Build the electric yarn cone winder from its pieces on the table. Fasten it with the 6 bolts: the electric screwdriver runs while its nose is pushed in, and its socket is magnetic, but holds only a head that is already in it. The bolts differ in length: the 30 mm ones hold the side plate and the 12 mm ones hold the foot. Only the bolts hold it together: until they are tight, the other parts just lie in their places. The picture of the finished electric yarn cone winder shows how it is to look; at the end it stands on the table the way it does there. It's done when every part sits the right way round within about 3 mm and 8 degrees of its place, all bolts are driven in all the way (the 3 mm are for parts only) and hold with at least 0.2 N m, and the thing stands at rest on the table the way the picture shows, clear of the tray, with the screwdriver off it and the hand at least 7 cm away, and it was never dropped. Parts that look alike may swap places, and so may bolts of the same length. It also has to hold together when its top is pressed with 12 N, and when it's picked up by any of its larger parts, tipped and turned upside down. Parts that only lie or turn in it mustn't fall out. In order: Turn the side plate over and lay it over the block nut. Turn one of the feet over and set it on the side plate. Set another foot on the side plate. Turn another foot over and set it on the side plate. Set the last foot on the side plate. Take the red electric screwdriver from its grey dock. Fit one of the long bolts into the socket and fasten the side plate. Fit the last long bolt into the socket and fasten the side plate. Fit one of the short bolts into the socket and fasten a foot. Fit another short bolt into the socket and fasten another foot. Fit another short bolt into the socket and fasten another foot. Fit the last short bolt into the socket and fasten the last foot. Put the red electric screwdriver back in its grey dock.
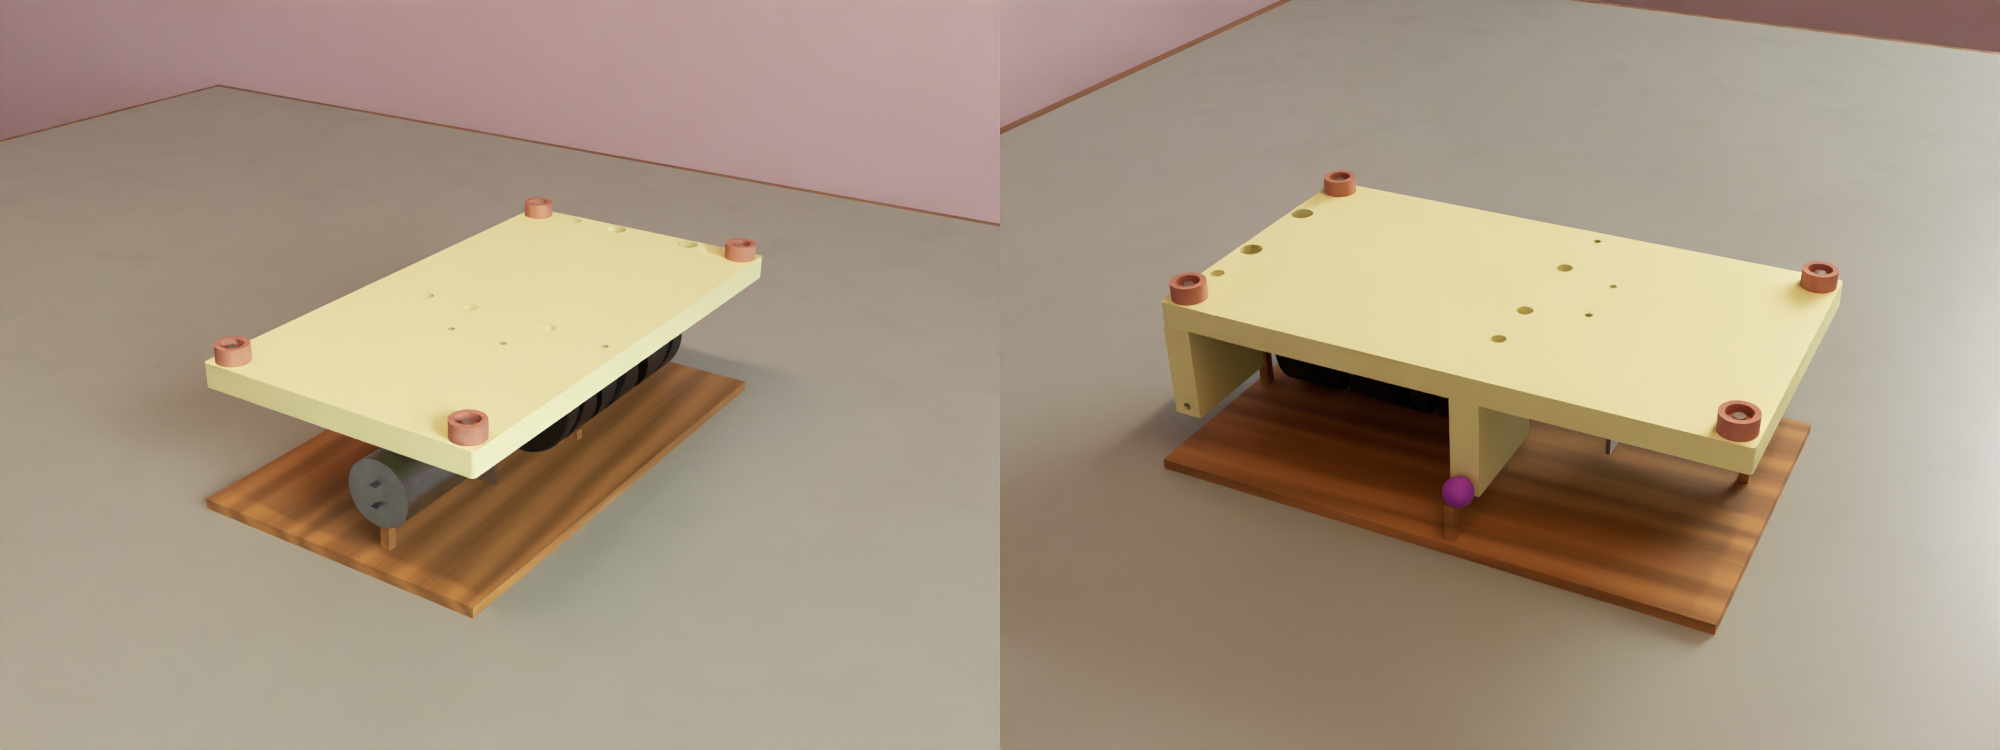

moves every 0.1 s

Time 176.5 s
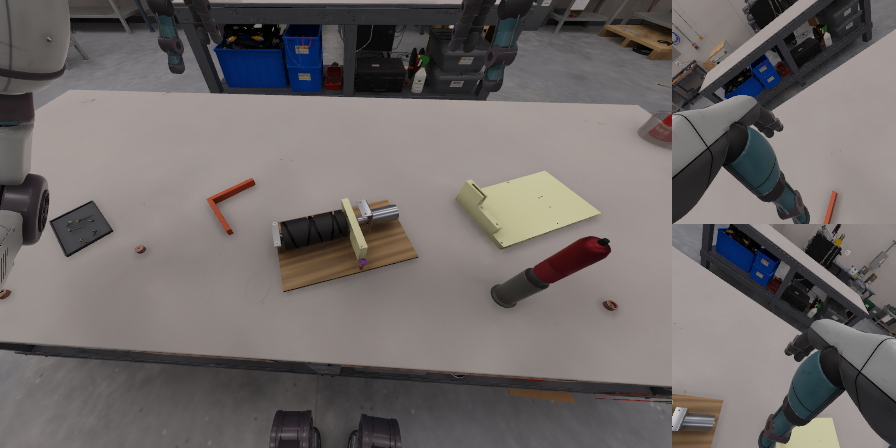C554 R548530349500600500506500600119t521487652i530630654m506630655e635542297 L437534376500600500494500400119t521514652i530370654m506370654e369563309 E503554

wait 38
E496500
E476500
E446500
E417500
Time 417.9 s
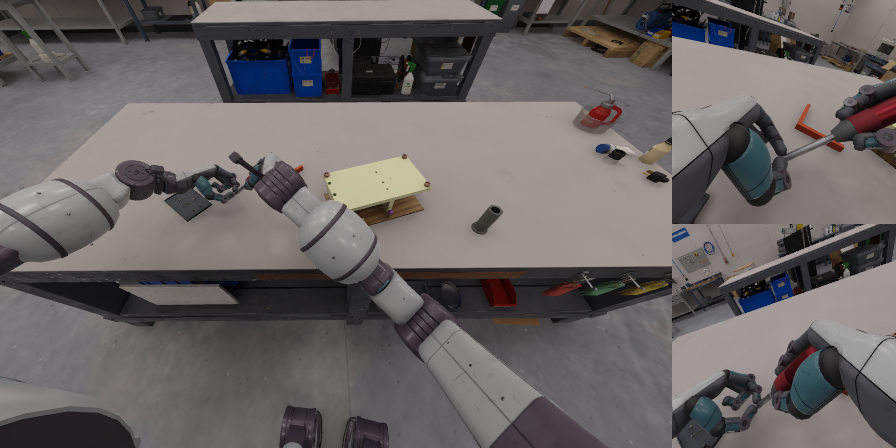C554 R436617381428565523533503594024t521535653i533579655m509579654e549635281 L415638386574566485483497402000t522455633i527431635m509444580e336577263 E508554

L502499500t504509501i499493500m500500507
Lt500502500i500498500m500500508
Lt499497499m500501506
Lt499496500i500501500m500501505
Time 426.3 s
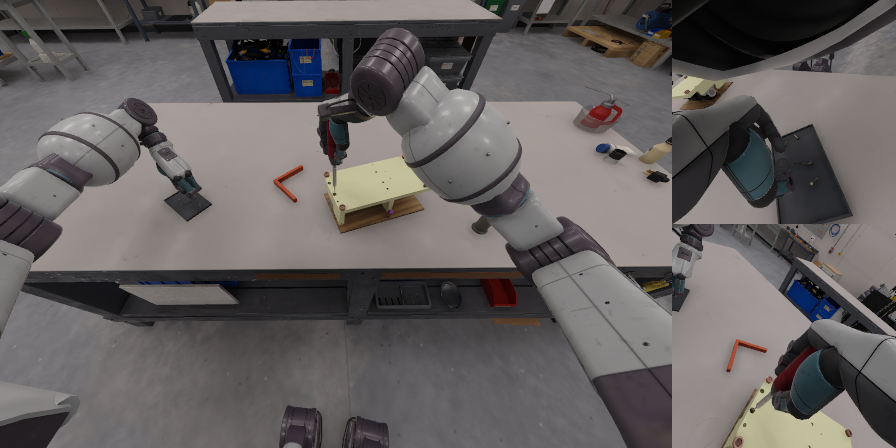C554 R497588375495600506459493591024t521535653i533579655m509579654e600594304 L372642389496599490415502552003t524458633i527425635m509445593e360576304 E508554

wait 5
L500500500
R500501500 L499504498
R500504500501500500500 L497509495500501500500
R501507500 L495515494
R501509500 L495517494
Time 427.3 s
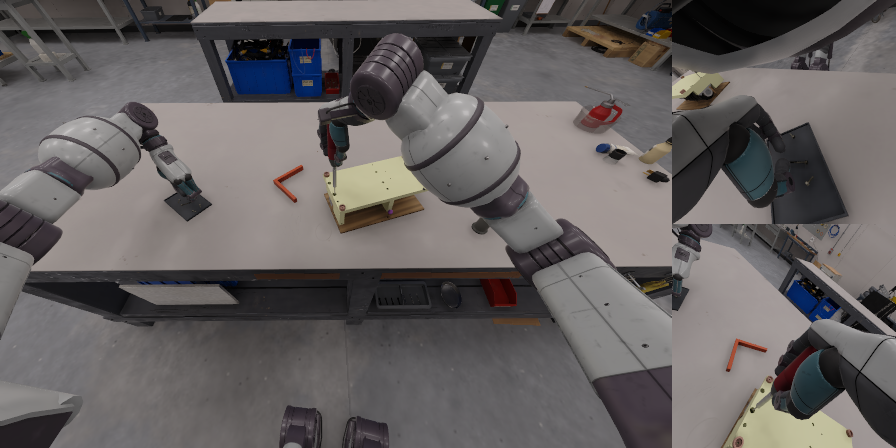C554 R497590375495600507459492591024t521535653i533579655m509579654e600595303 L371645388496599490415502553003t524458633i527425635m509445593e359577304 E508554

R500509500 L497516496500500501500
R500508500 L499512499
R500505499 L500506501
R501504499
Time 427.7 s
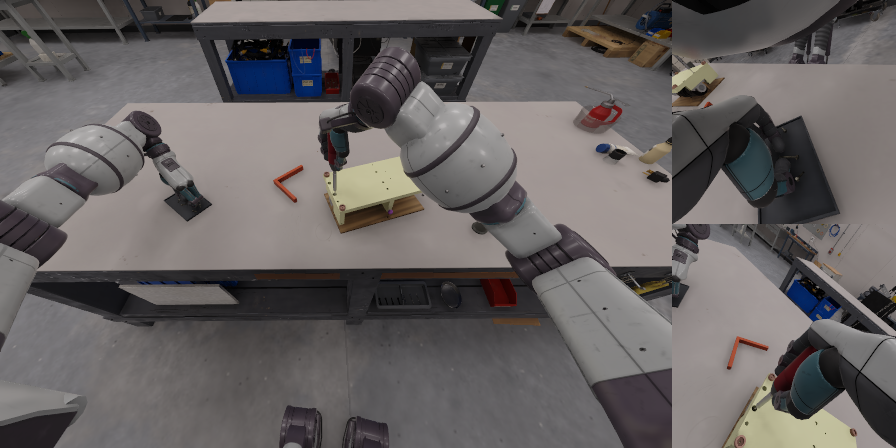C554 R498594375495600506459492591024t521535653i533579655m509579654e601597301 L370650387495599490415501553003t524458633i527425635m509445593e360579303 E508554

R500504499t504526492
R500505500
R500506500
R500506501
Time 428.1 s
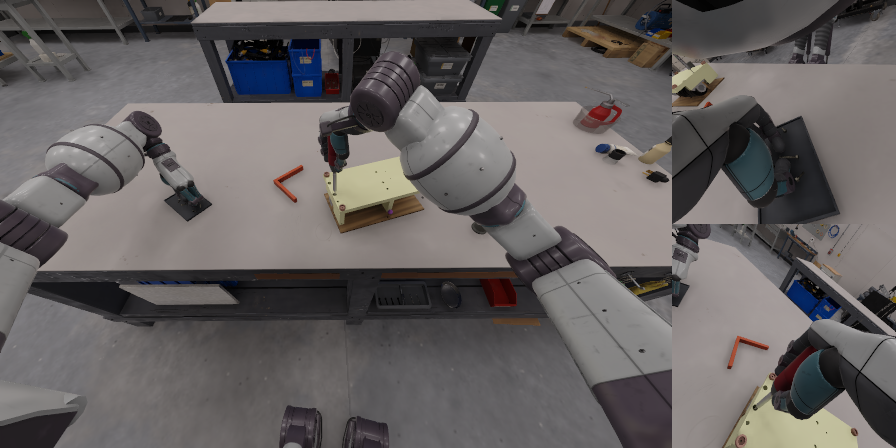C554 R498594375495600507459492591024t521535653i533579655m509579654e601597301 L370650387495599490415501553003t524458633i527425635m509445593e360579304 E508554

hold
hold
hold
hold
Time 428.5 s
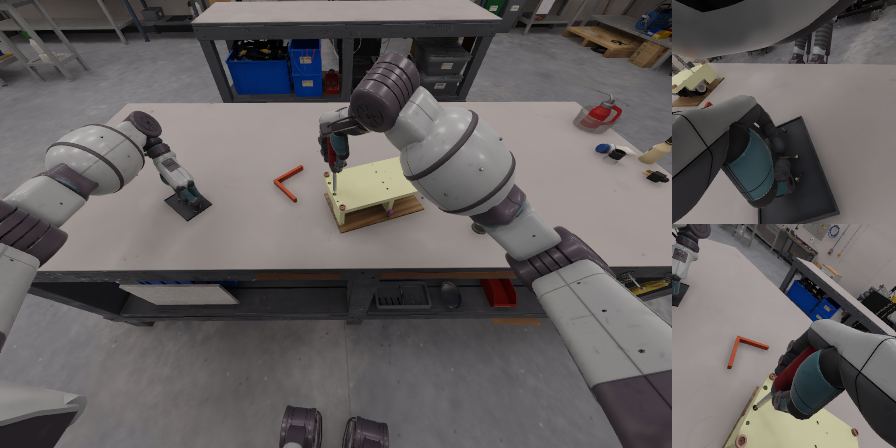C554 R498595375495600507459492591024t521535653i533579655m509579654e601598301 L370650387495599490415501553003t524458633i527425635m509445593e360579304 E508554

hold
hold
R500502500
R500500501
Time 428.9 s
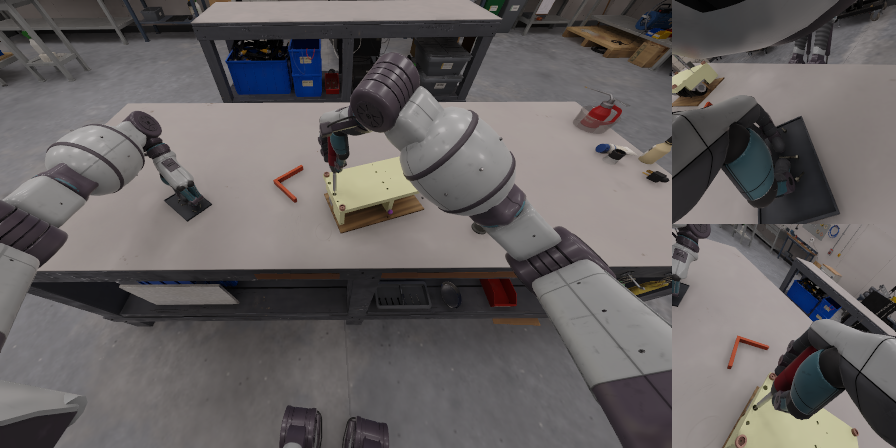C554 R498595375495600507459492591024t521535653i533579655m509579654e601598301 L370650387495599490415501553003t524458633i527425635m509445593e360579304 E508554

R500500501
hold
hold
hold
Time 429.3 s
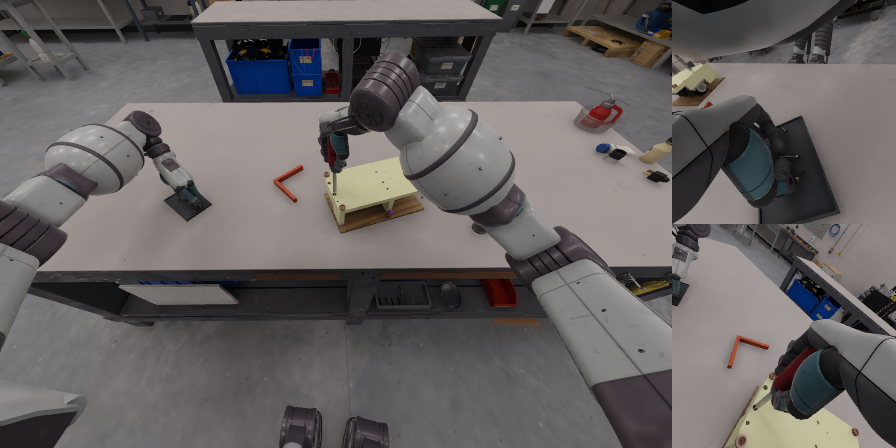C554 R498595375495600506459492591024t521535653i533579655m509579654e601597301 L370650387495599490415501553003t524458633i527425635m509445593e360579303 E508554

hold
Rm500490496
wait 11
Lt500500499
hold
hold
Lt500500501
Lt500500501
Rt503526492
hold
hold
hold
Ri498484495
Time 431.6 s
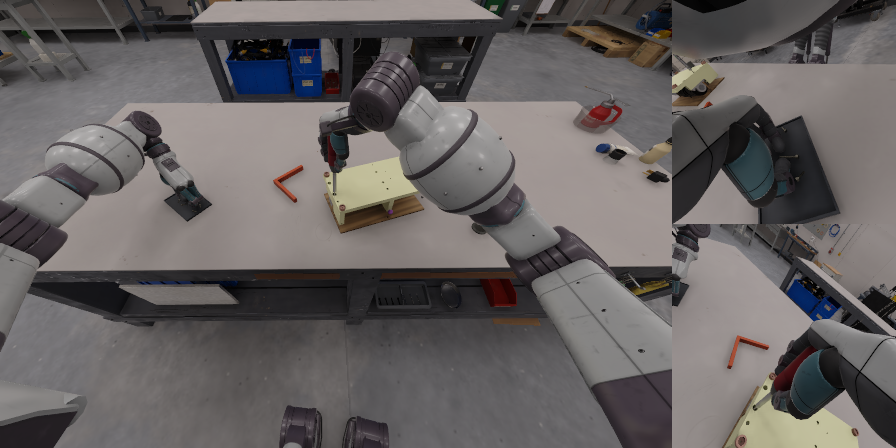C554 R498595375495600506459492591024t521535653i533579655m509579654e601597301 L370650387495599490415501553003t524458633i527425635m509445593e360579303 E508554

hold
hold
hold
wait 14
R500500500
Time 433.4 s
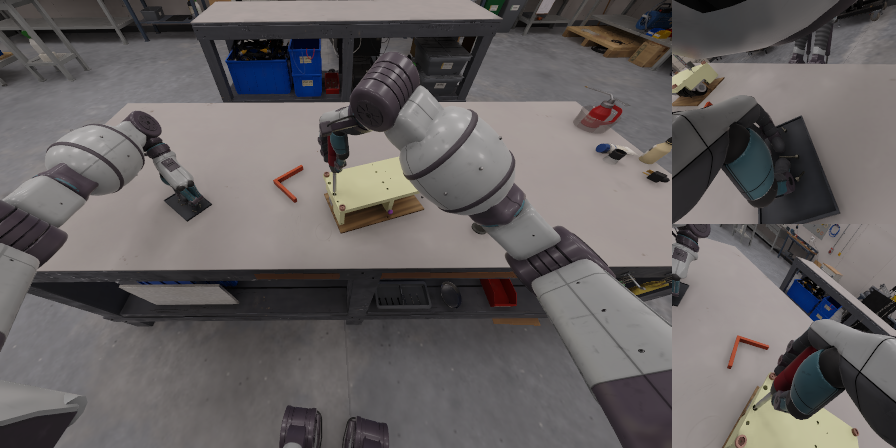C554 R498595375495600506459492591024t521535653i534579655m509579654e601597301 L370650387495599490415501553003t524458633i527425635m509445593e360579303 E508554

R500503500
R500507500 Lt500500499
R500509500
R500509500
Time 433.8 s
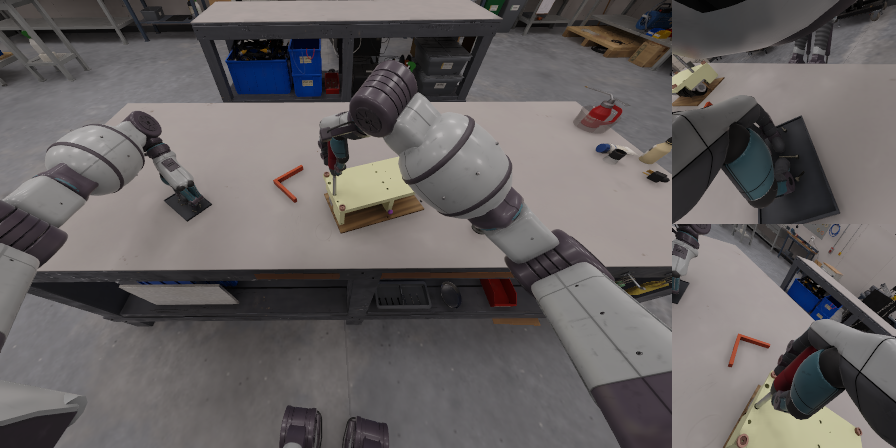C554 R497598375495600506459492591024t521535653i534578655m509579654e601599300 L370650387495599490415501553002t524458633i527425635m509445593e360579303 E508554

R500509500 Lt500500501
R500510499 Lt500500501
hold
hold
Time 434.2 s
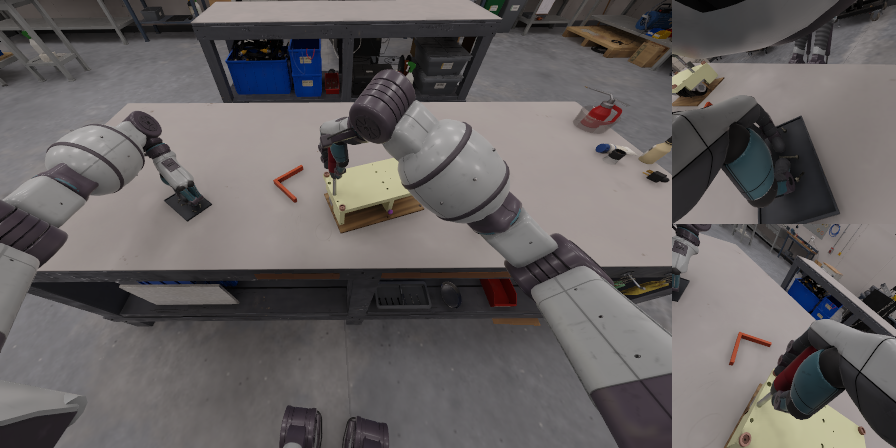C554 R497600375495600507459492591024t521535653i534578655m509579654e601600299 L370650387495599490415501553003t524458633i527425635m509445593e360579303 E508554

R500504501
R500506501
R500506500
R500505500
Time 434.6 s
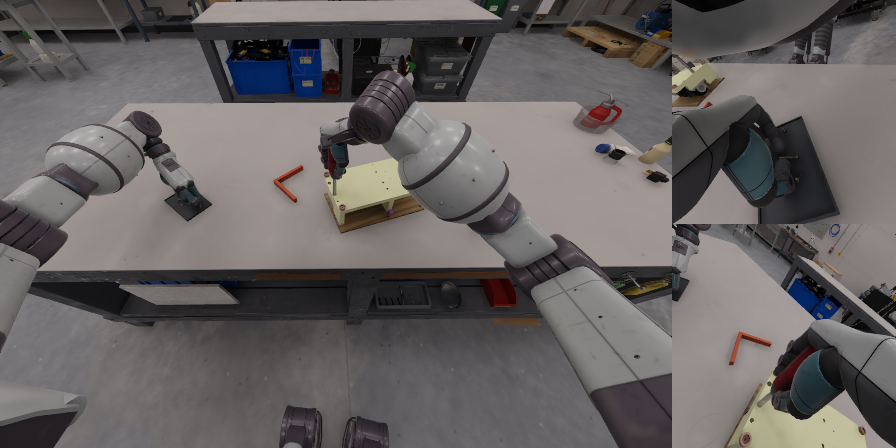C554 R497601375495600507459492591024t521535653i534578655m509579654e601601299 L370650387495599490415501553003t524458633i527425635m509445593e360579304 E508554

R500506500
hold
hold
hold
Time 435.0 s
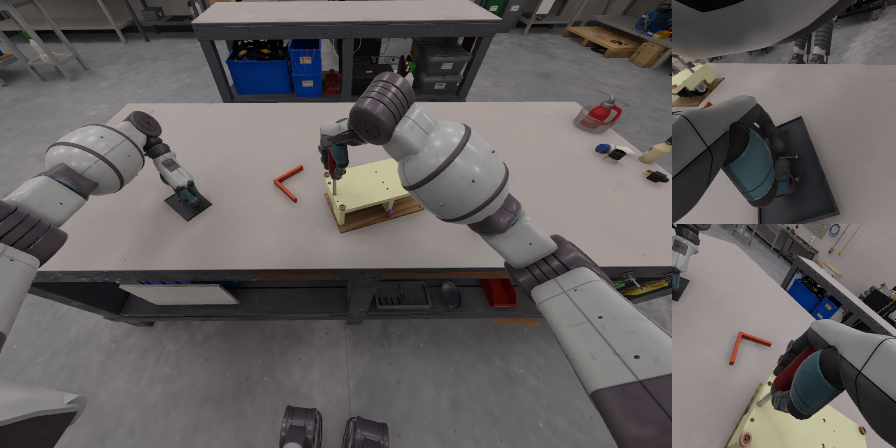C554 R497601375495600507459492591024t521535653i534578655m509579654e601601299 L370650387495599490415501553003t524458633i527425635m509445593e360579304 E508554

hold
hold
Rt504527491
hold
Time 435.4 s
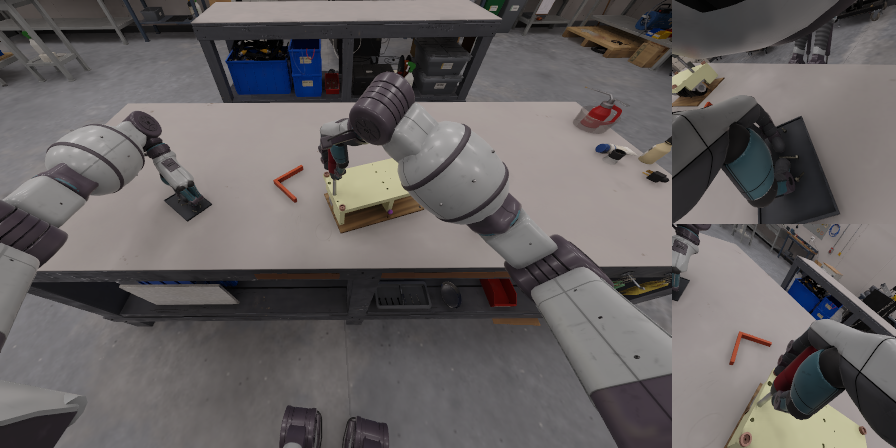C554 R497601375495600507459492591024t521535653i534578655m509579654e601601299 L370650387495599490415501553003t524458633i527425635m509445593e360579304 E508554

hold
R500505501t504526492
Re477530489
hold
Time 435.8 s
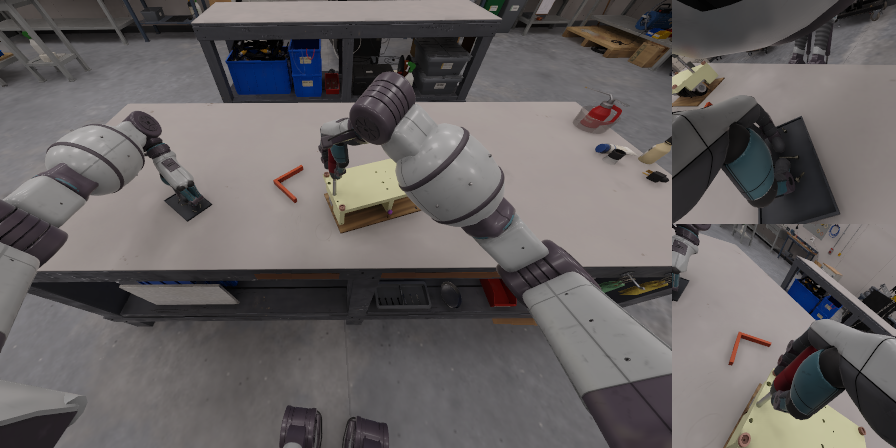C554 R497601375494600506459492591024t522535653i534578655m509579654e598604298 L370650388495599490415501553003t524458633i527425635m509445593e360579304 E508554

hold
L500501500
R500504500 L500502500
Lt500498500i500502500
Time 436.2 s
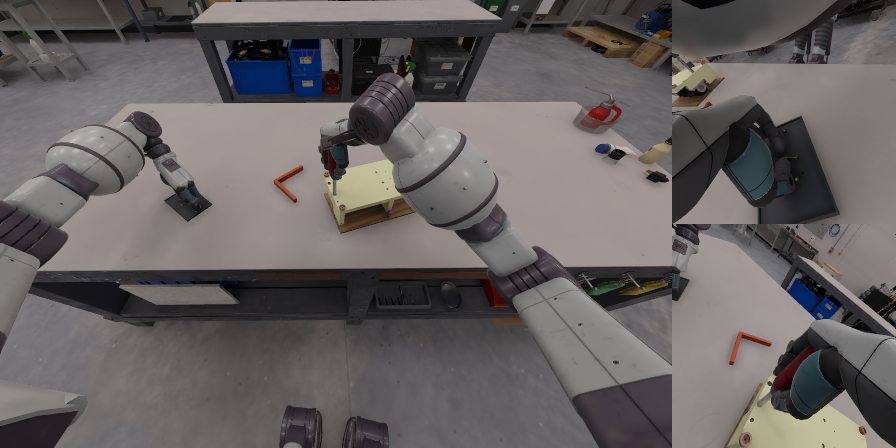C554 R497601375495600507459492591024t522535653i534578655m509579654e595608297 L370650387495599490415501553002t524458633i527425635m509445593e360579304 E508554

Lt500495500i500505500
R500505500
R500505500 Lt500496500i501505500
Lt500497500i501505500
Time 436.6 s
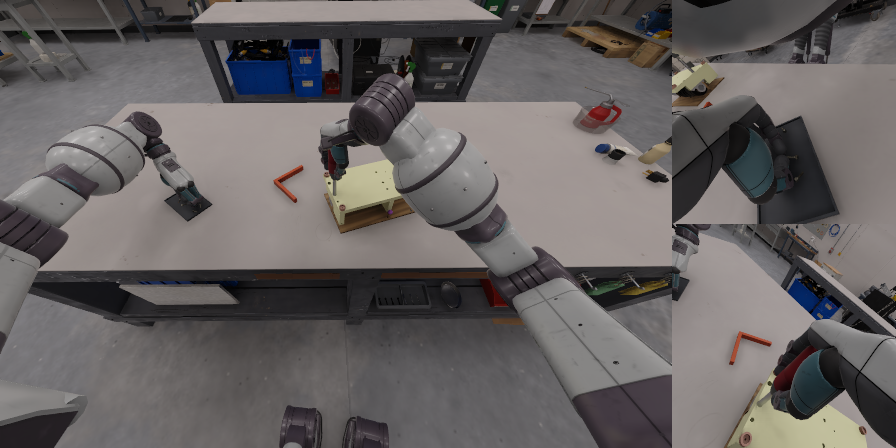C554 R498601375495600507459492591024t522535653i534578655m509579654e595608296 L370650387495599490415501553000t524453633i527431635m509445593e360579304 E508554

Lt500497500i501505500
Lt500497500i500503500
Lt500499500i499500500
Lt500499499i500502499m500500499
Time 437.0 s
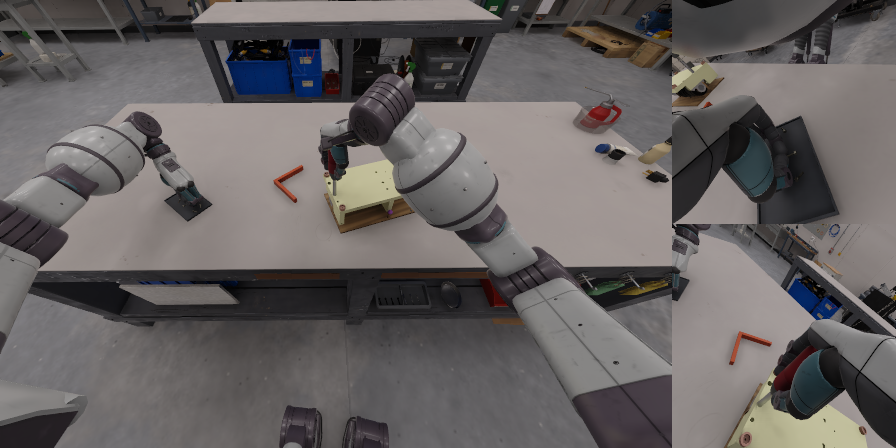C554 R498601375495600507459492591024t522535653i534578655m509579654e595608296 L370650387495599490415501553000t524451633i528434635m509445593e360579304 E508554

Lt501497498i501504498m500501496
R500505500 Lt501495497i501506497
Lm500501496
Lt500498499i500503499m500500496
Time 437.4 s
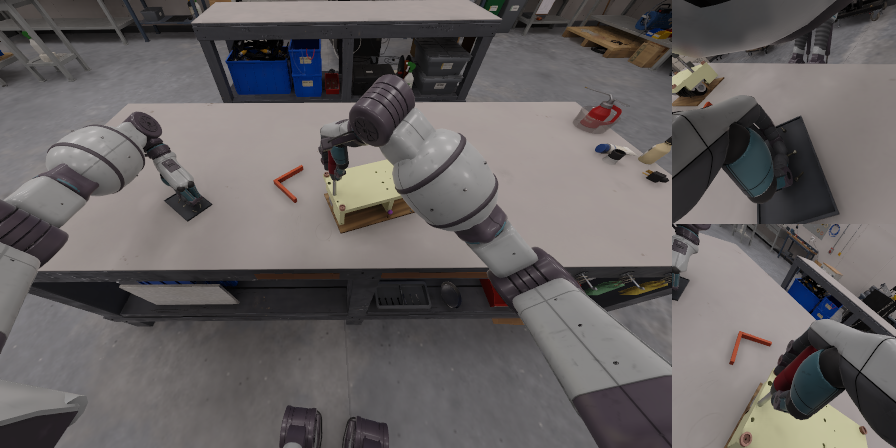C554 R498602375495600507459492591024t522535653i534578655m509579654e595608296 L370650387495599490415501553000t524451632i528435635m509446589e360579304 E508554

Lm500500496
Lm500500496
L500501501m500499497e512523499
hold
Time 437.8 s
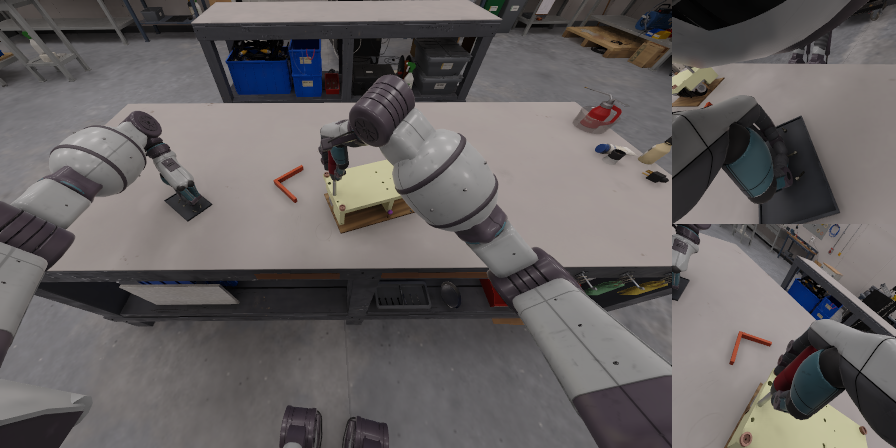C554 R498602375495600507459492591024t522535653i534578655m509579654e595608296 L370650388496599491415501553000t524451633i528435635m509445584e361581304 E508554

R500505501 L500499500t501496499
L499493501t501497499m500500498e496495499
L502491502499494500500e494491499
L505491504497487501500m500500498
